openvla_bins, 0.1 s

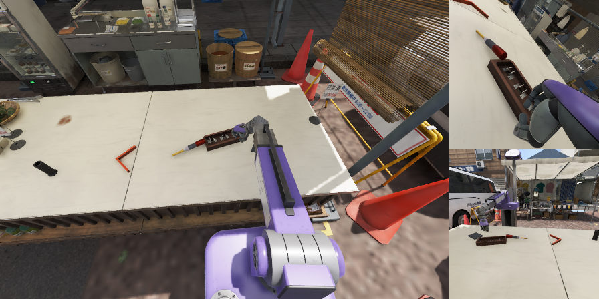R 81 -61 1053, 0 59 81, -71 -57 41, 0, tips 17 35 104, 18 62 105, 6 36 87, -9 31 79, -18 32 70. Base. Head -5 54. Camera 1653, 0 -59 -81

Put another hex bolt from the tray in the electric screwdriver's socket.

135 129 128 128 112 107 0 129 134 125 129 123 125 128 128 127 128 128 128 128 128 127 128 128 128 128 128
